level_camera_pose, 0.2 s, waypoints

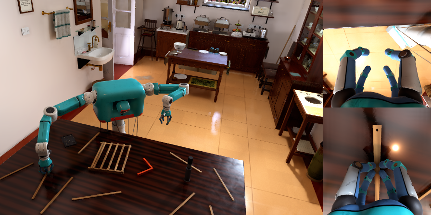R -697 1297 1270, 1 100 -1, 71 -1 -70, 14, tips 0 -13 121, 15 0 121, 0 15 122, -15 0 122. L 125 1139 1779, 0 100 0, -89 0 -46, 49, tips 0 32 123, 31 0 123, 0 -31 123, -31 0 123. Base. Camera 2069, 4 49 87, 100 -8 0
R326824568501600499571499430014t500500500i500500500m500500500r500500500 L531785695500600500411500454049t500500500i500500500m500500500r500500500 B500500500

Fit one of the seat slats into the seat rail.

R325823568501600499571499430000t500514492i478500486m500478486r522500486 Li501500500
